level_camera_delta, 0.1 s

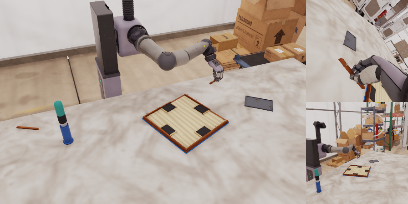R 356 821 1276, -1 100 1, 65 1 -76, 2, tips 12 33 105, 20 48 106, 6 47 105, -9 36 48. Base. Camera 914, 0 61 79, 100 0 0

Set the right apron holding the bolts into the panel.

R500500500500500500499t501509497i500497499m500496498r500499500 B493500500
